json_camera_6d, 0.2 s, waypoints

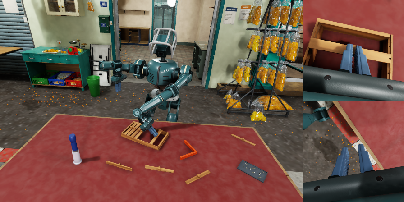R -264 -87 1416, -3 88 47, -45 40 -80, 20. L 30 242 1294, 63 77 7, -45 44 -78, 7. Base. Camera 1625, 3 -88 -47
{"right": {"position": [-0.264, -0.087, 1.416], "rotation": [0.892, 0.237, -0.385, -0.451, 0.402, -0.797], "gripper": 0.020}, "left": {"position": [0.030, 0.242, 1.294], "rotation": [0.628, -0.462, -0.626, -0.452, 0.438, -0.777], "gripper": 0.007}, "base": [0.000, 0.000, 0.000]}

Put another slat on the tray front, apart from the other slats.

{"right": {"position": [-0.264, -0.087, 1.416], "rotation": [0.892, 0.237, -0.385, -0.451, 0.402, -0.797], "gripper": 0.020}, "left": {"position": [0.030, 0.245, 1.296], "rotation": [0.636, -0.467, -0.614, -0.452, 0.420, -0.787], "gripper": 0.000}, "base": [0.000, 0.000, 0.000]}
